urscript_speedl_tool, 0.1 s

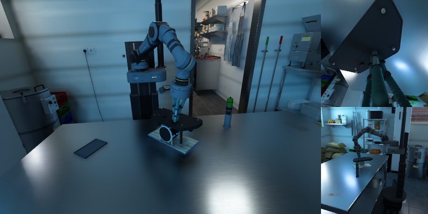R 62 364 732, -14 98 13, 71 19 -67, 7. Base. Camera 512, -2 37 93, 100 5 0

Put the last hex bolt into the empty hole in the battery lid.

speedl(in_tool([0.001, 0.001, 0.012, 0.00, 0.00, 0.00]), a=5)
rq_move(247)
set_base([0.000, 0.000, 0.00])
